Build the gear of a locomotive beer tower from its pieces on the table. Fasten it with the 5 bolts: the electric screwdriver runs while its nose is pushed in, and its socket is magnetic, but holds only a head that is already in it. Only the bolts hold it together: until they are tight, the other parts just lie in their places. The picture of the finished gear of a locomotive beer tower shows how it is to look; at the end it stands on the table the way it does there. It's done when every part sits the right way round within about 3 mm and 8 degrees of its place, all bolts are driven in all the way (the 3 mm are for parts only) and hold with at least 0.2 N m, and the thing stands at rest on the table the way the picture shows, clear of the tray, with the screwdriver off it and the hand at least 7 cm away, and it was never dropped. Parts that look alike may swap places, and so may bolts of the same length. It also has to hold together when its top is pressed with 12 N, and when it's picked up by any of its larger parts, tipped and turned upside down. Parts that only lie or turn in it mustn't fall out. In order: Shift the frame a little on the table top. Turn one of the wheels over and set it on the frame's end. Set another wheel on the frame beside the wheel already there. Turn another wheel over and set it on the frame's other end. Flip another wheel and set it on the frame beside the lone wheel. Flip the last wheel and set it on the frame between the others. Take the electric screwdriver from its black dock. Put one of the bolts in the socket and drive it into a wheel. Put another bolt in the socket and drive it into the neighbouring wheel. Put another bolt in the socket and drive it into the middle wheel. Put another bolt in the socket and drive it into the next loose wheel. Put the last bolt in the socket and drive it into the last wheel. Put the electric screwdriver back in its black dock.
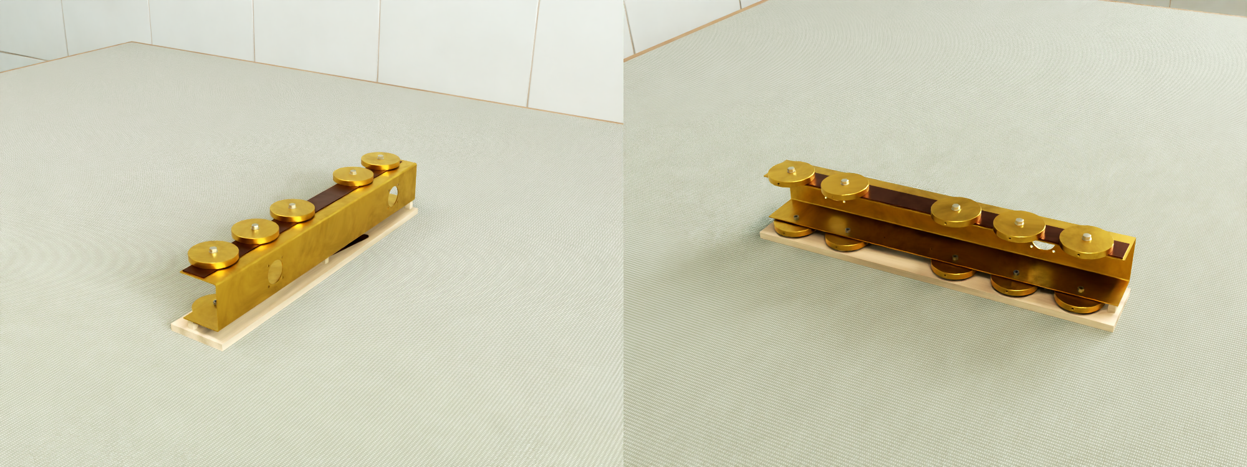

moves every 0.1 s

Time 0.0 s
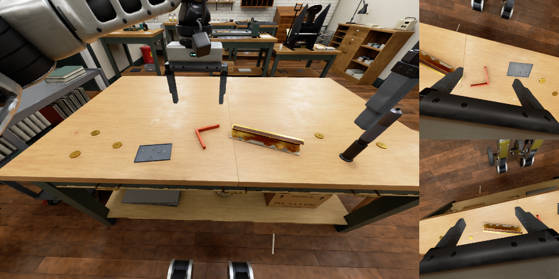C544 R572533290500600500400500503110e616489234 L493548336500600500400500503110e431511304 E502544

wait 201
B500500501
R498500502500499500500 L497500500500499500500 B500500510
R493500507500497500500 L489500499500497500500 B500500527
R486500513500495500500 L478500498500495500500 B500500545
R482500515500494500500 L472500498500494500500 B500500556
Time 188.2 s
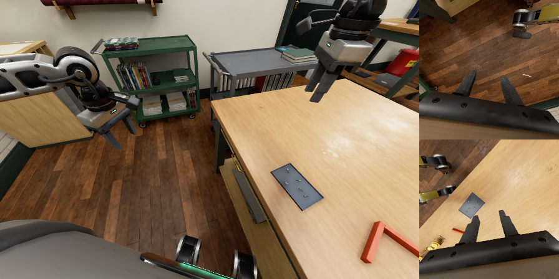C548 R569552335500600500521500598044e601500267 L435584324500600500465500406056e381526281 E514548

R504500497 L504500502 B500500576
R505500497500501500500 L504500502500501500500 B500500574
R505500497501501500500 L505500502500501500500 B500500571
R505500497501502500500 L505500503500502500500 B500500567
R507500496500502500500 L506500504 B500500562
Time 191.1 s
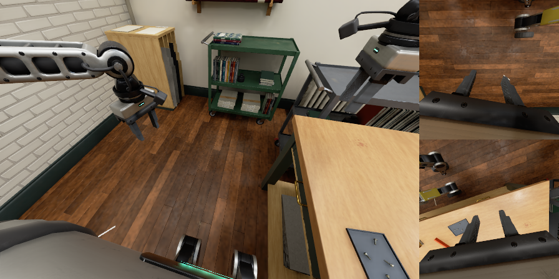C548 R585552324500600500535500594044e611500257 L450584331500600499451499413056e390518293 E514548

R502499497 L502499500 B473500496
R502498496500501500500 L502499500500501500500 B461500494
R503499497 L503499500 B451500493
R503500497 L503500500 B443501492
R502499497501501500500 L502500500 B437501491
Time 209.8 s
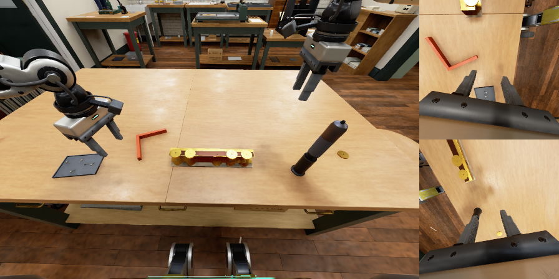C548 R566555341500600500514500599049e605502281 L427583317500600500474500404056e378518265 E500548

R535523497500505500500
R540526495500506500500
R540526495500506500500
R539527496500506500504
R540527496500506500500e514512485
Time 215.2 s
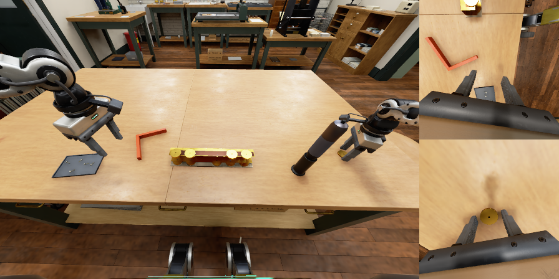C548 R637618334500600500546500589053e620533271 L427582317500600500474500404056e378518265 E500548

hold
hold
R500501500500500500460
R500501500500500500460
R500501500500500500462
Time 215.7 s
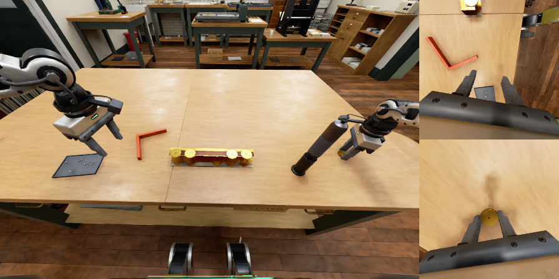C548 R637618334500600500546500589038e620533271 L427582317500600500474500404056e378518265 E500548

hold
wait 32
R500498500 L503499500500499498500
R500493500 L507496500500496496500
R500484500 L514492500499492491500
R500474499 L524487501498488485500
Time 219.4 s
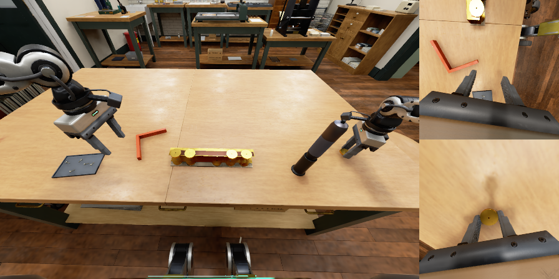C548 R637614334500600500546500589037e620532270 L432580317510600499482501402056e378518264 E500548

R499467499 L532483502497484480500
R497462500500499501500 L538479502495481476500
R489462501500498504500 L541476502493480474500
R479465502500496507500 L541474501491480474500e499500498
R470470502500494510500 L541473501489481474500
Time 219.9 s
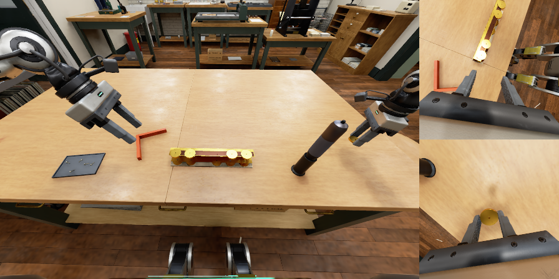C548 R631595334493600501542502591037e623526265 L452568317552586499516489402056e377519263 E500548

R462472503501492512500 L540472503488482474500
R457474503501491514500 L540473503486484473500
R456474503501491514500 L539472502484485473500
R455474502502491515500e499493500 L539471502483486474500
R454473502503491515500 L538470503482488474500
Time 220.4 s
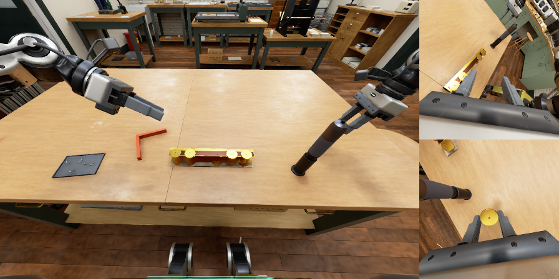C548 R608580335469595500526508596038e623523264 L474553319586552499528451418056e378522265 E500548

R454473502503492515500 L538471503481490473500e505507512
R454474503503492515500 L537472503480492473500
R454474503504492515500 L535474502481494475500
R455474503505492515500 L531476501482496478500
R456473503505492515500 L524481500486498482500
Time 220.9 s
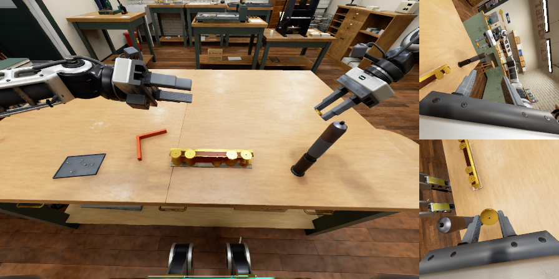C548 R583567337444583501509505599038e622522265 L492539320600509499507417444056e382529273 E500548

R455473503505493514500 L515487500490499487500
R454475502506493515500 L507493500494499493500
R453477498507493515500 L503497500498500497500
R453480495507493516500
R452483492507493516500
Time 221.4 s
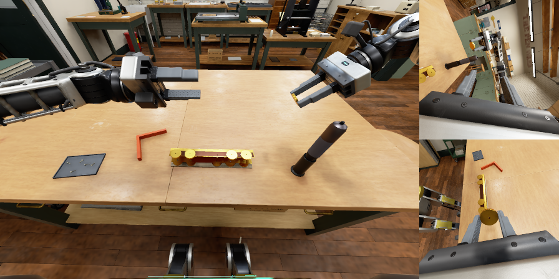C548 R558555336424565500495494600038e621523267 L495537320600500499500413450056e384533276 E500548

R452485489508494517500 L499500500
R452485486509495517500e502505498
R452485485509495517500
R452485486510495517500
R452486486510496517500
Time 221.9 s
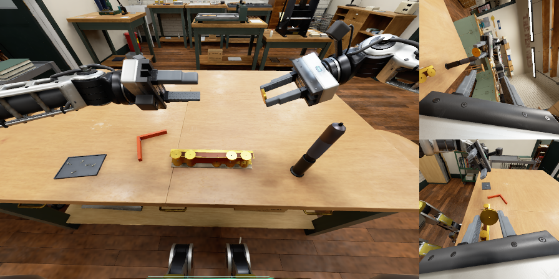C548 R532548329408539501490475596038e621527268 L495538320600500499500413450056e384533276 E500548

R453485486510497517500
R454485486510497517500e494509510
R454486487510497516500
R456487488510498515500
R460488489509499514500
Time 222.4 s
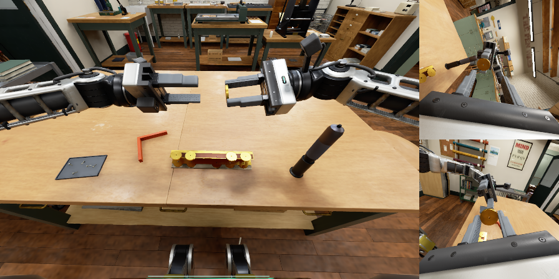C548 R508542322401510500495456589038e618535274 L495539320600500499500413450056e384534276 E500548

R469489492507500512500
R480493494504500508500
R490496497502500504500e497505506
R496498499501500502500
R499499500
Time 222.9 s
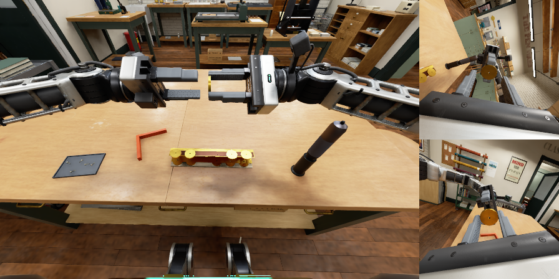C548 R500537320400500500500450587037e614538279 L495537320600500499500413450056e384533276 E500548

hold
hold
hold
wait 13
L502500500
L504500500
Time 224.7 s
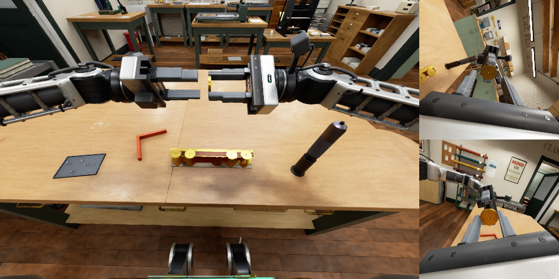C548 R500537320400500500500450587037e614539279 L495537320600500499500413450056e384533276 E500548

L507500500
L509500500500500500497
L510500500500500500507
L509500500
L507500500
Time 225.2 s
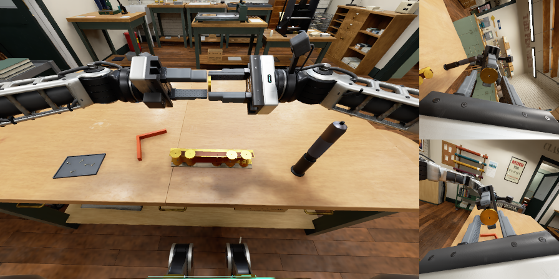C548 R500537320400500500500450587037e614539279 L499537320600500499500413450053e386533279 E500548

L504500500
L502500500
L501500500500500500460
L500500500500500500460
L500500500500500500460
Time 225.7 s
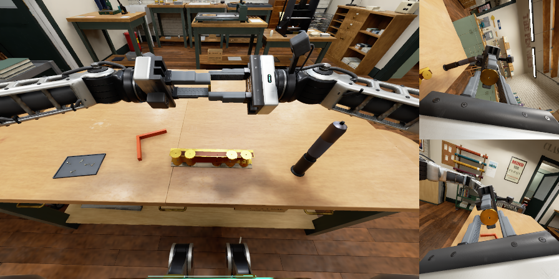C548 R500537320400500500500450587038e614538279 L501537320600500499500413450038e387533280 E500548

hold
hold
hold
hold
hold
hold
hold
hold
R500500500500500500518
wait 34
R501500500 L499500500
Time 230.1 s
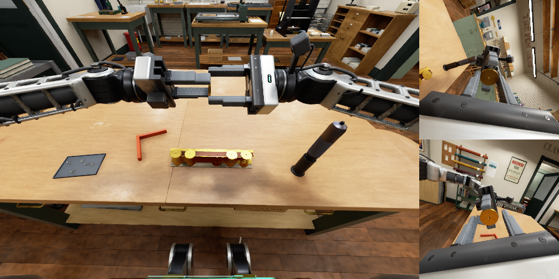C548 R500537320400500500500450587055e614539279 L501537320600500499500413450038e387533280 E500548

R505501500
R510501500 L498500500
R520500500500500499500 L497500500
R529500500500500497504 L496500500
R535501500498500492500 L496502501502500502500
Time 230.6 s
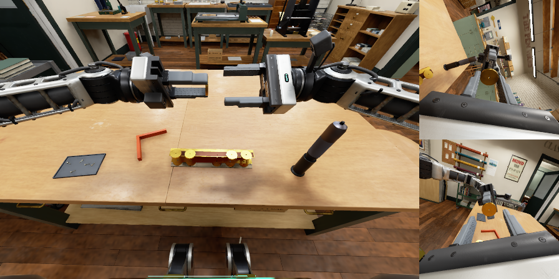C548 R510537320400503501499450587060e618538273 L499537320600500499500414450038e386533279 E500548

R537503499495500487500 L496506501504500504500
R536506499493501480500 L498512501509501509500
R534509499492502474500 L501518502513502514500
R533510498491503470500 L504524503517503518500
R533510498490505469505e500474494 L504530503520505521500e511472510
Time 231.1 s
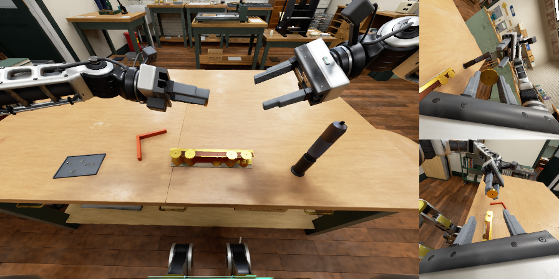C548 R529541319411545501484467593060e623526264 L499546321597524498516429431038e387527280 E500548

R533509499491506468500 L504532504521507523500
R534508499492506468500 L504531505521508524500
R535507499492507468500 L504531504521510524500
R535508498493508468500 L503531504520512524500
R535507498495509468500 L502531504518513524500
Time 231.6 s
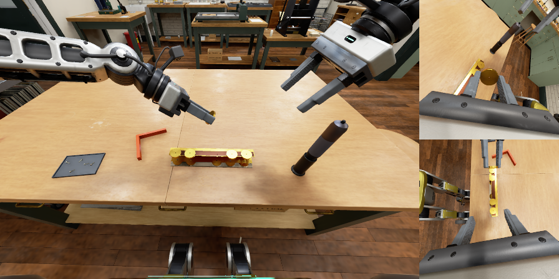C548 R547544319450587501486491599065e621514265 L501563323578563499523470407038e398511287 E500548

R537506498496509469500 L502530503517515524500
R538506498496509471500e492482504 L502530503515517523500
R538506497497508473504 L503530503514518523500
R539507497498506478500 L502530503512519523500
R541509498499504485497 L501529503511519524500
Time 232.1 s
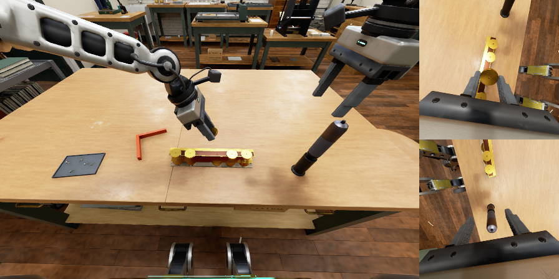C548 R569547317495600500499500600069e618507266 L502579325543590498496500400038e418500295 E500548

R540510498500502492500 L501528503509520524500e549491512
R536510497 L501528504507521523500
R526508497500500499500 L501528503504520521500
R516505498 L501527503503518518500
R507502500 L500524502502513514500
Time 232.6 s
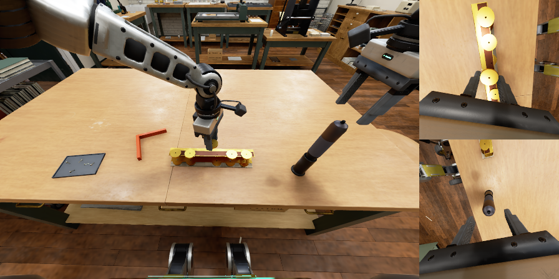C548 R583552316500600500500500600066e623513259 L503594327506600499460502408038e442501301 E500548

L499521501501508509500
L500516500501504504500
L500510500
L500504500
hold
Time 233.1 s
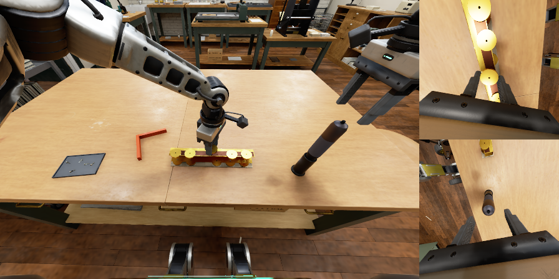C548 R583552316500600500500500600066e623513259 L502600327500600500455500411038e448505303 E500548

hold
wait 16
L502501499
L504501498
L507502496
L509504495e511500499
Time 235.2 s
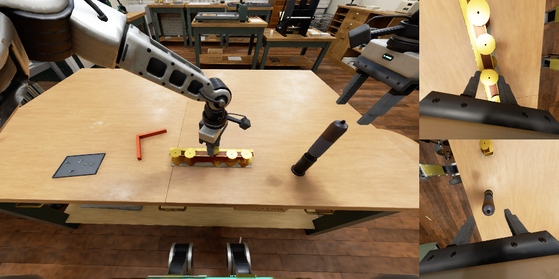C548 R583552316500600500500500600066e623513259 L505600326500600500455500411038e449505303 E500548

L509506495500501500500
L507506497
L504506498
L501506499
L500505500
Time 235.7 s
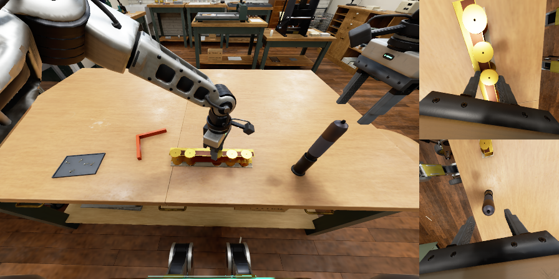C548 R583551316500600500500500600066e623513259 L507604325500600500455500411038e453506303 E500548

L500503500
hold
L500501500500500500514
L500501500500500500506
hold
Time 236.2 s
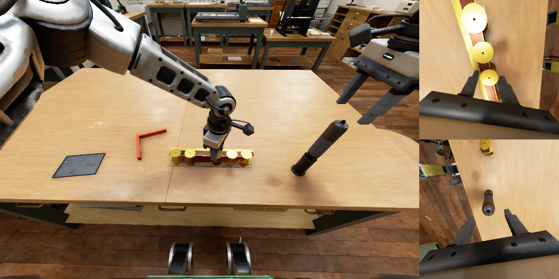C548 R583551316500600500500500600066e623513259 L507604325500600500455500411044e453507303 E500548

hold
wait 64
L500497500
L500492500
L498486500500499500500
L495481500500498500503
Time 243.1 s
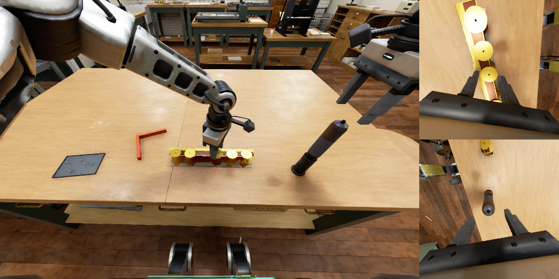C548 R583551316500600500500500600066e623513259 L506600325500600500455500410044e452505302 E500548

L487481500500496500500
L476485500499493500494
L464492500499489500500e467492497
L455498500500486500500e454502498
L450502501500485501500e446511498
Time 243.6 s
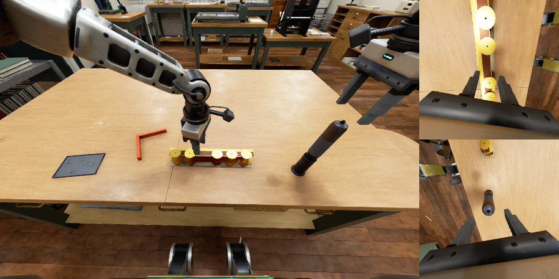C548 R583551316500600500500500600066e623513259 L489595325500600500472500404041e437500301 E500548

L448502501500485501497e445513494
L448502500500485500500e446515489
L449503499500485500500e448516484
L449503499499485500500e452516481
L449503499499485500497e454516478
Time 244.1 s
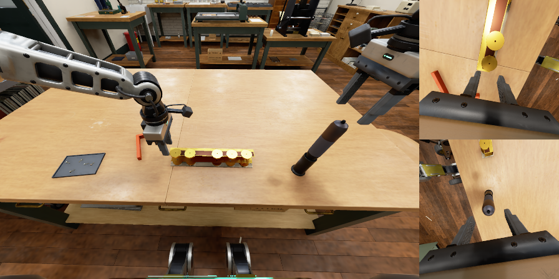C548 R583551316500600500500500600066e623513259 L462596325500600500500500400035e408508294 E500548

L449503499500485501507e456520475
L449503498500485501500
L449503498500484500500e465515470
L448503499500484500497e467517468
L448504499500485501507
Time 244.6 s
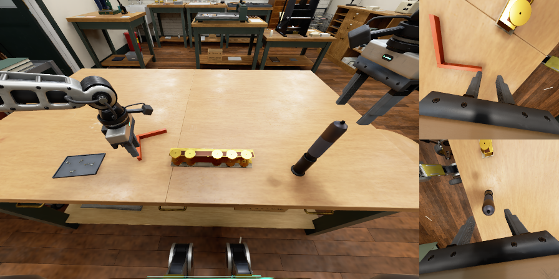C548 R583552316500600500500500600066e623513259 L434598324500600500529500404032e387518278 E500548

L448504500500485501500
L449503501500485500500
L449503502500485500496
L449503502500485501500e487512477
L450503501500485501500
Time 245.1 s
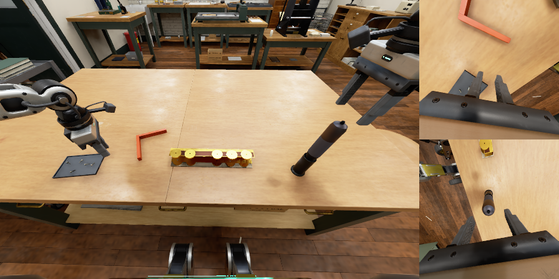C548 R583552316500600500500500600066e623513259 L407600325500600500554500416028e377524264 E500548

L449502500500485500500
L449502501500485500497
L450502501500485501507
L453503500500485501500
L460508500500487500500
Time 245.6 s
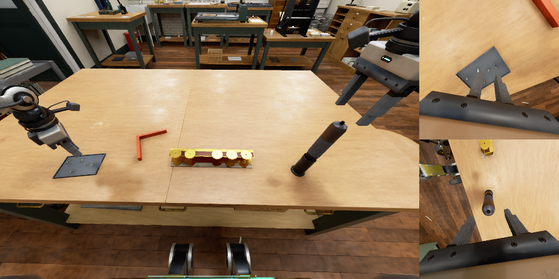C548 R583552316500600500500500600066e623513259 L381602325500600500575500434025e374527256 E500548

L468515500500490500500
R500500500 L479521500500494501500
L489524500
L496520500
L499514501
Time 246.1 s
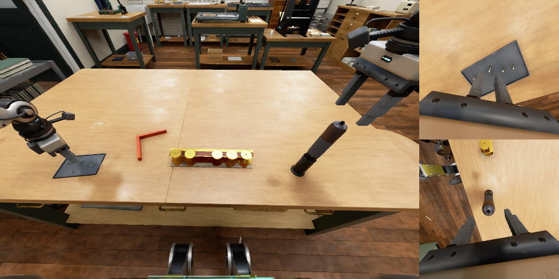C548 R583552316500600500500500600066e623513259 L373612325500600499580500440025e374530258 E500548

L500507501
hold
L500500500500499500500
hold
hold
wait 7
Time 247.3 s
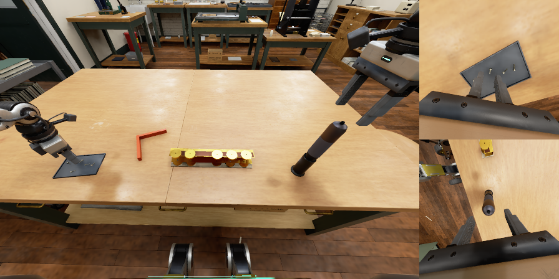C548 R583552316500600500500500600066e623513259 L373613325500600500580500441025e375531259 E500548

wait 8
R500503500
R500506499
R500513499
R500521499
R500528499
